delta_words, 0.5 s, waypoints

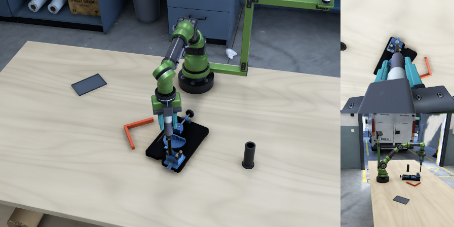R -61 1035 1005, 0 100 -4, -99 0 -12, 34. Camera 1287, -4 70 71, 100 5 0

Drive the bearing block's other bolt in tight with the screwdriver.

R down 30 ccw 1 close 34
